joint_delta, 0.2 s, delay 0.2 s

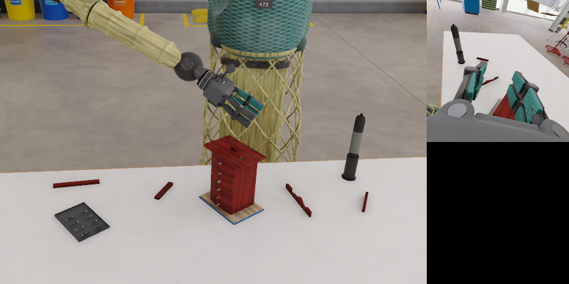R joints 86 57 63 126 36 7 -141, 605 -35 280, 31 83 -47, 93 -37 -4, 54. Torso joints 833. Base. Camera 1823 -93 854, -87 -4 -49, -6 100 3

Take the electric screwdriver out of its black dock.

R703347343507527574648500 T484 B500500500
